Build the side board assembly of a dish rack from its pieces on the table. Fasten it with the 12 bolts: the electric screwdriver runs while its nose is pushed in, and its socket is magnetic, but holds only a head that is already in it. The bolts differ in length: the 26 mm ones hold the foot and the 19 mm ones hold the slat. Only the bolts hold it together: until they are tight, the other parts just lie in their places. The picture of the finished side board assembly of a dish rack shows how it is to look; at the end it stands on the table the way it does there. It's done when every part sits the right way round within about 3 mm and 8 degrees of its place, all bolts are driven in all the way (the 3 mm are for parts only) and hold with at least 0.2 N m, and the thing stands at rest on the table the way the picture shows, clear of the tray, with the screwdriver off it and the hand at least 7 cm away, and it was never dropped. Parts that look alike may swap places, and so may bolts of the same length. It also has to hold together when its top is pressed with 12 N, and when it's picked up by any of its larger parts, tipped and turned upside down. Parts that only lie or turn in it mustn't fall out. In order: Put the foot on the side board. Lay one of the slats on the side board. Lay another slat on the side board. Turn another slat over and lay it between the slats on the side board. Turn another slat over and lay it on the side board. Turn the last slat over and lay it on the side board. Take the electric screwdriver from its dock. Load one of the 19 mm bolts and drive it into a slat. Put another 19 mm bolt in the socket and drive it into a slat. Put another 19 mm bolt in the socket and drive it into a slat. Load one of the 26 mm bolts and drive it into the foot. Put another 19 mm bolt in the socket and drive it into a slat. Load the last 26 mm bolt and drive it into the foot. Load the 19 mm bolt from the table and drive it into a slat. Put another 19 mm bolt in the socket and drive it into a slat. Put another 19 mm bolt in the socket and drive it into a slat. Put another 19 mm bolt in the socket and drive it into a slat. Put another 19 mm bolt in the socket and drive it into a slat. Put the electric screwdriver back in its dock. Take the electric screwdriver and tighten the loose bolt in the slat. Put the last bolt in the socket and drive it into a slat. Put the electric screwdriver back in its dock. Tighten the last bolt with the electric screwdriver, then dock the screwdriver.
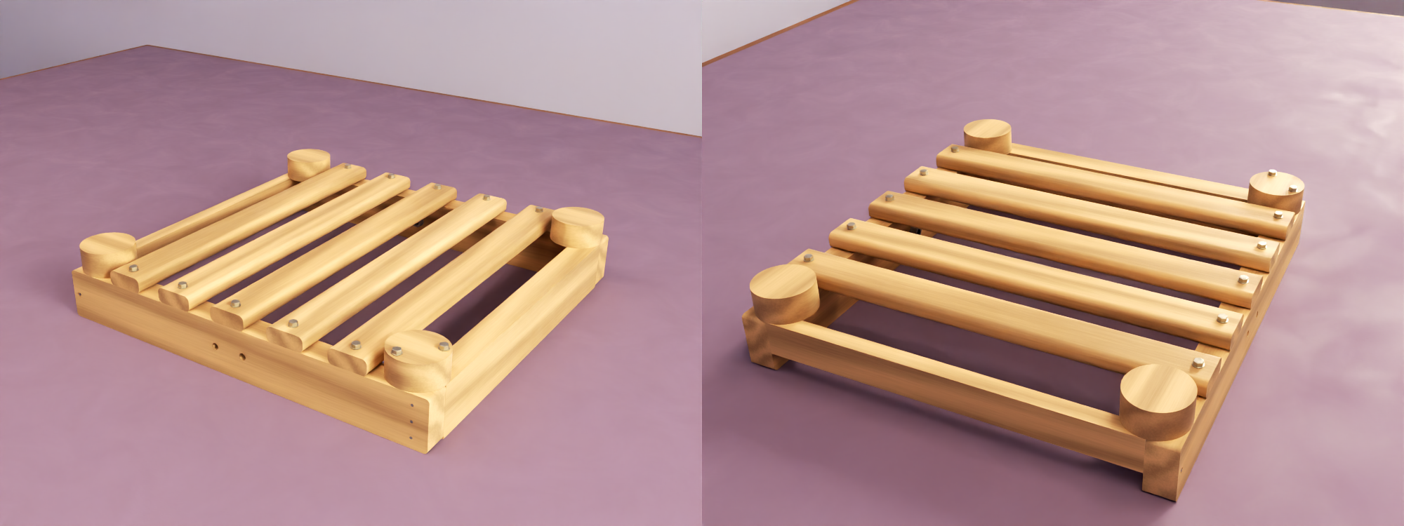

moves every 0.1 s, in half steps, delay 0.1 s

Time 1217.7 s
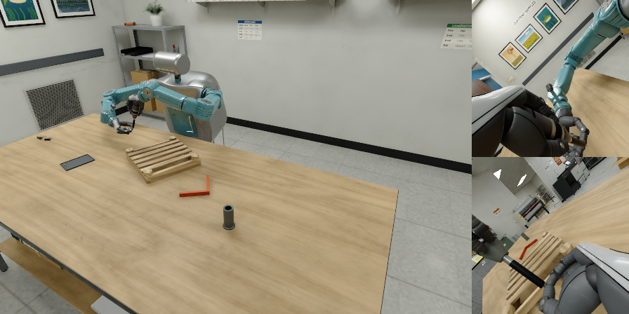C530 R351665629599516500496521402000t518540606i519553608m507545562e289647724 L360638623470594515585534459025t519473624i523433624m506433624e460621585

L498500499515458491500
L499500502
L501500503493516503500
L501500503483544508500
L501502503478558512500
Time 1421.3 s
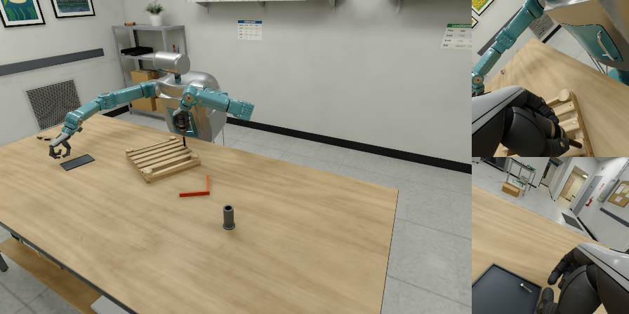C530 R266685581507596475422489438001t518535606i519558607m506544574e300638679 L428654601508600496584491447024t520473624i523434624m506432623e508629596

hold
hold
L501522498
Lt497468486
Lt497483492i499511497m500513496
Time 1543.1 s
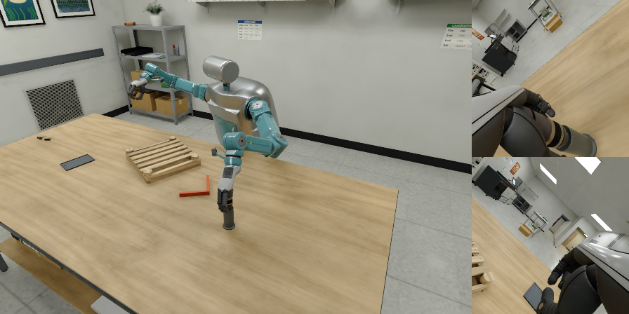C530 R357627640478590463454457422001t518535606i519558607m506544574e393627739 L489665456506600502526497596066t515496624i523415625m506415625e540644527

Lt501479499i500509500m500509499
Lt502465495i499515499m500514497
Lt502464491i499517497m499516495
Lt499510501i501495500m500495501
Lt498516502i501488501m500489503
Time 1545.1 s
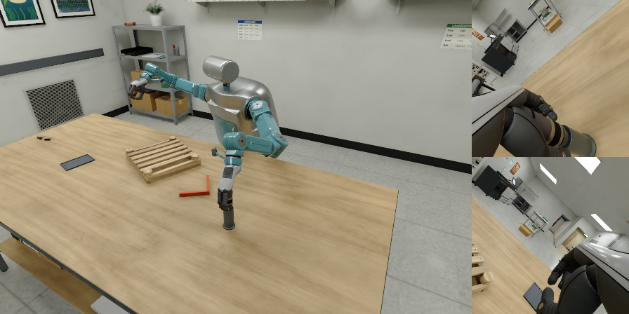C530 R357627641478590463454457422001t518535606i519558607m506544574e393627739 L489665456506600502526497596047t515485625i524423626m507423626e540644527

Lt499499500
hold
Lt500496500
Lt500495500
Lt500495500
Lt500499500i500504500m500503500
Li500510500m500509500
Lt500498500i500507500m500506500
Lt501487498i500503498m500502498
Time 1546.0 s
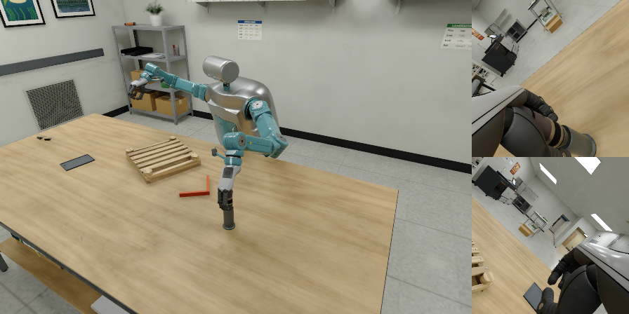C530 R357627641478590463454457422001t518535606i519558607m506544574e393627739 L489665456506600501526497596042t515485625i524428626m506428625e540644527

Lt502473494i499507497m500506496
Lt503461487i498514495m499513494
Lt503466487i498515495m499514494
hold
hold
hold
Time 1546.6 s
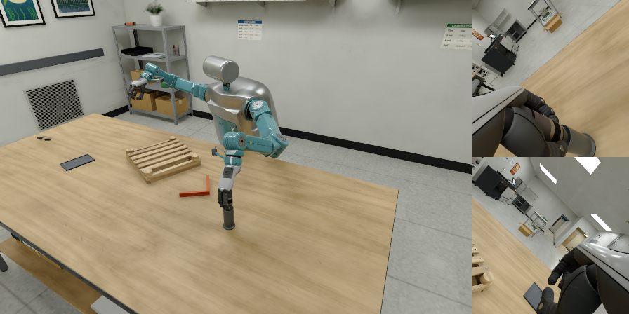C530 R357627641478590463454457422001t518535606i519558607m506544574e393627739 L489665457506600502527497596026t516473623i523433624m506432624e540644527

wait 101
R491504496501504498500 L502526497
R478508497501508496500 L502520497
R458514499498512492500 L502510497
R441518502498518489500 L502498497e501490498
R428526508500524486500 L502480497
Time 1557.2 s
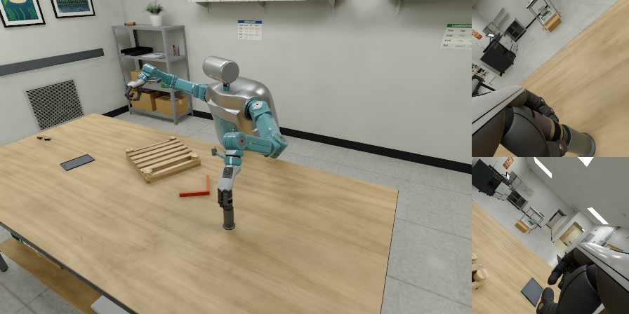C530 R351629641480591464447459426001t518535606i519558607m506544574e392628739 L489665457507600503527496596026t516473623i523433624m506431624e539644526

R419532514499530483500 L503458499
R414536515499532483500 L499436502
R413540512501532484500 L497428505
R415544509500532486500 L495430508
R416546507500532486500 L490432515500504500500
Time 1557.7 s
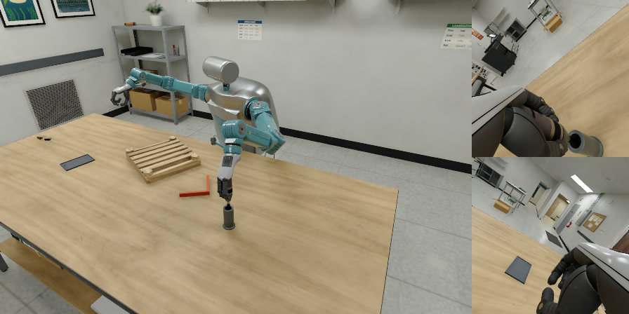C530 R329638644485594468424469443001t518535606i519558607m506544574e388628733 L489652457507600503526496596026t517473623i523432624m505431624e536638525

R418548508500532486500 L487440527500510500500
R420552510501532484500e481498459 L479448539500516500500
R420554512501532484500 L475458553500520500500
R420552512502532487500 L468464567500524500500
R429552511502530489500 L462478580503530499500
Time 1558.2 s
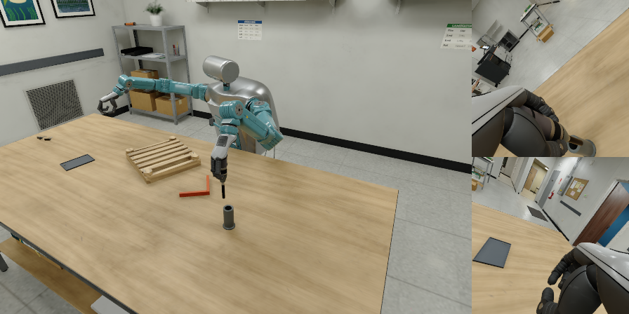C530 R308651647491596472407482468001t518535606i519558607m506544574e383629722 L484638467507600501538496592026t517473623i523432624m505431624e534633525

R439544506501526491500 L458486590503534499500
R457530503502518494500 L458488594502536501500e513504502
R470518502501512496500 L458488597503536502500t501469487e516494501
R484510502 L457490599504538501500e512486500
R494504498500502500500 L454492599504538501500e507484500
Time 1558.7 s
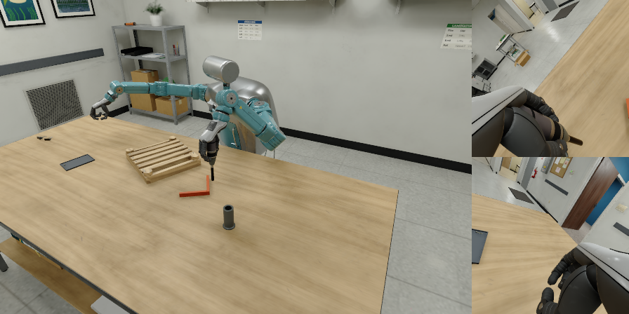C530 R296659649494596474402490485001t518535606i519558607m506544574e379630710 L473634491507600500565496576026t516473623i523432624m505431624e536633525

L454494599503536502500t502470488e500484500
L457494599502536501500
L457496599503536499500e481492500
L456498600504538501500e479486499
L457498599504538501500
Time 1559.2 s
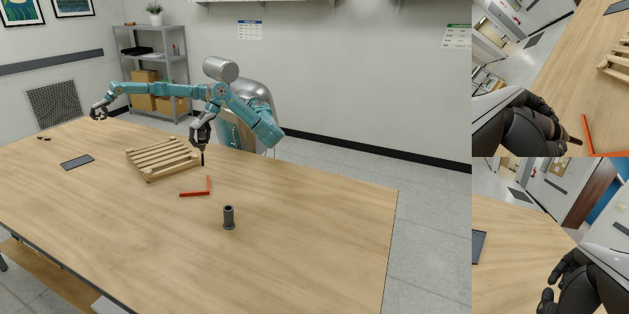C530 R295659648494596474402490485001t518535606i519558607m506544574e378630709 L462633517507600499586495550026t516473623i523432624m505431624e535630525

L457498599503536499500
L457498599503536499500
L460502598503536499500
L461504596503536499500
R500502500 L461504596502536501500
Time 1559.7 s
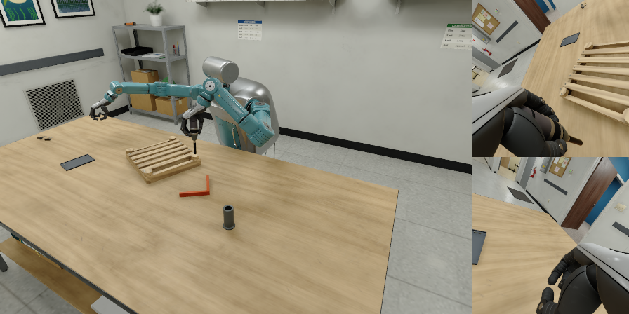C530 R295659648494596474402490485001t518535606i519558607m506544574e378630709 L451633543507600498598494519026t516473623i523432624m505431624e524629525

L460502598502536501500e443496510
L460502598503536499500
L458504597503538499500m500514494
L456508596503536499500
L455508595503536499500
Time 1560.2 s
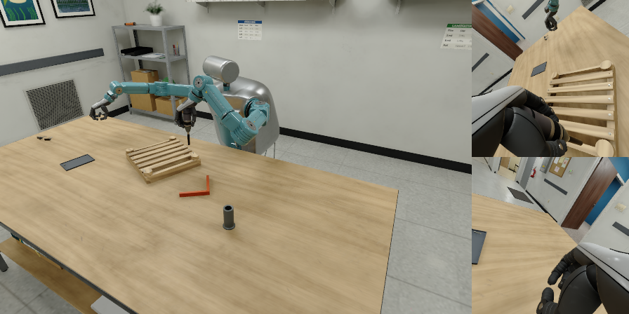C530 R295660648494596474402490485001t518535606i519558607m506544574e379630709 L440634569506600497599493485026t516473623i523432624m505431624e507628529

L458508594503536499500
L462512587503532499500
L466516578502528501500
L471518562502522501500
L480520549500518500500
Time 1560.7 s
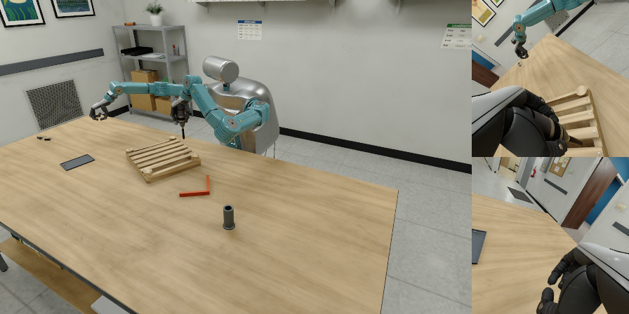C530 R295660648494596474402490485001t518535606i519558607m506544574e379630709 L430638592506600496590493457026t516473623i523432624m505431624e489629537

L486522532500512500500
L491520521502508501500
L497518512
L499514504
hold
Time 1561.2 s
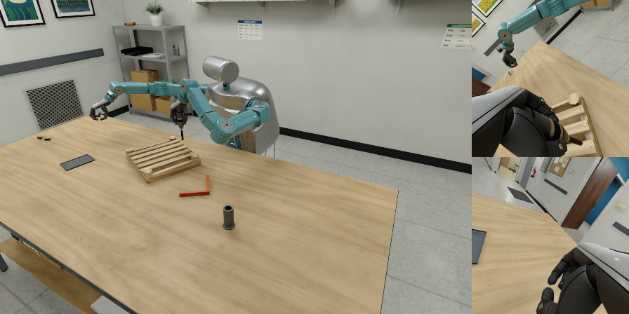C530 R295660648494596474402490485001t518535606i519558607m506544574e379630709 L427644599506600496586493449026t516473623i523432624m505431624e483632541

L501500498
hold
L500498500
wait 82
Lt501470488
hold
Lm501515494
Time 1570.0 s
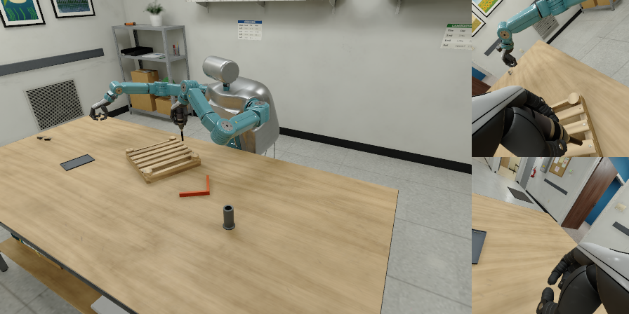C530 R295660648494596474402490485001t518535606i519558607m506544574e379630709 L427644599506600496586493449026t516473623i523432624m505431624e483633541

hold
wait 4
Lt502470489
hold
L503504502
L507512504t502470488
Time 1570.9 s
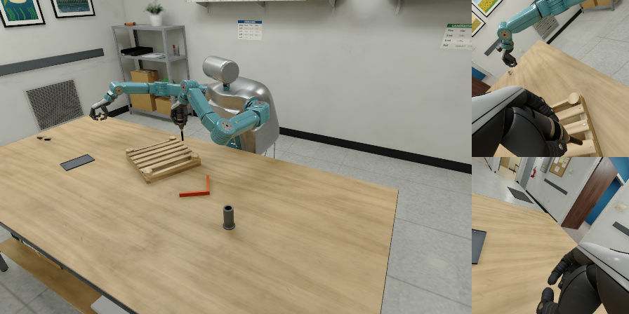C530 R295660648494596474402490485001t518535606i519558607m506544574e379630709 L427644599506600496586493449026t516473623i524432624m507431624e483633541

L508520503
L508524503
L508522503e509508494
L506516502
L503508499
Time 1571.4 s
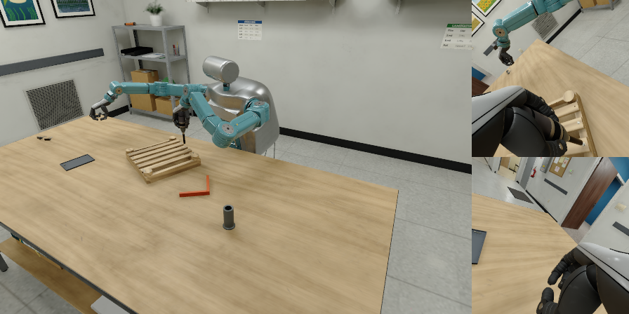C530 R295660648494596474402490485001t518535606i519558607m506544574e379630709 L429650599506600496586493449026t516472623i524432624m507431624e485636539

L500502500t503470488
hold
hold
hold
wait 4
L500502500
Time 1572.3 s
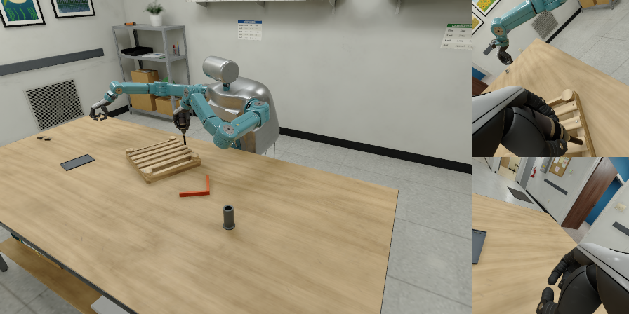C530 R295660648494596474402490485001t518535606i519558607m506544574e379630709 L429651599506600496586493449026t517473623i524432624m507431624e486637539

L500506500m499515493
L498508499
L498506499
L501502498
L503500499
